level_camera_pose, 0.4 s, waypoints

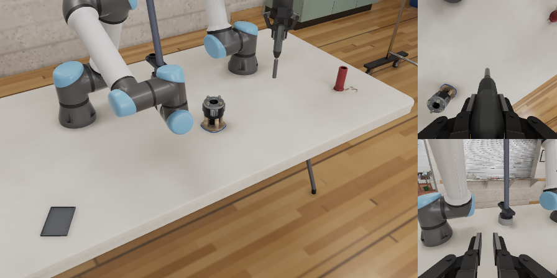R -172 744 1236, -35 17 92, 93 0 36, 17. L 276 645 1500, 0 100 -1, 99 -1 -15, 32. Camera 985, 1 61 79, 100 -1 0
R457686559465517592593500536017 L569661625500600499599499485032

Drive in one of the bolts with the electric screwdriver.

L536660608499600499598500482021
